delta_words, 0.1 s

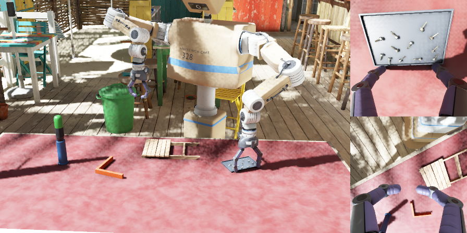R -174 604 1744, -1 100 0, 84 0 -54, 28, tips 0 -22 130, 0 22 130. L 317 810 1433, 2 100 -6, 93 0 37, 96, tips 0 57 147, 0 -56 146. Base. Camera 828, 0 37 93, 100 0 0

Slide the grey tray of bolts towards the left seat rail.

R right 0 tipaway 0t500500500i500501500 L left 5 down 4 away 14 tipaway 1 cw 1 close 4t500499500i500503501 B500500500
